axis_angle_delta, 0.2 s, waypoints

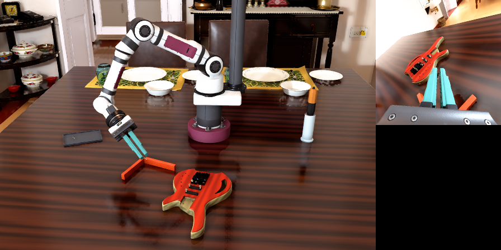R 353 -208 858, 65 63 -44, 41 -77 -50, 6. Camera 1430 4 1467, -90 -6 -42, -6 100 -1

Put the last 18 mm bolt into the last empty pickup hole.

position: 4.2 6.3 0.0; rotation: -0.06 -0.78 0.62 18.5; gripper: 0.4
